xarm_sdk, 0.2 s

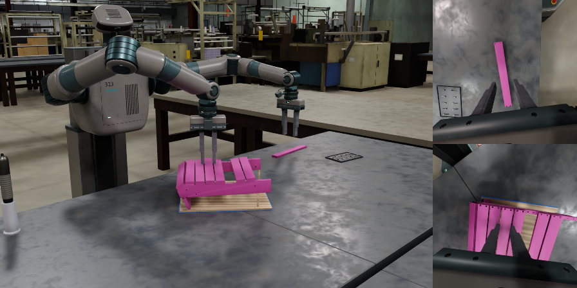R 525 115 113, 2 -2 -100, 64 77 0, 29. L 395 746 95, 1 0 -100, -100 -8 -1, 48. Base. Camera 1748 -940 582, -72 65 -24, 67 74 -1
right.set_servo_cartesian([524.7, 115.1, 112.7, -180.0, 1.5, 140.6])
right.set_gripper_position(194)
left.set_servo_cartesian([395.2, 745.5, 94.7, -179.7, -0.1, -85.2])
left.set_gripper_position(320)
base.move(0.0, 0.0, 0.0)

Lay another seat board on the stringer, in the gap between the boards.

right.set_servo_cartesian([524.6, 115.4, 111.3, -180.0, 1.2, 140.6])
right.set_gripper_position(2)
left.set_servo_cartesian([395.2, 745.6, 94.6, -179.7, -0.1, -85.2])
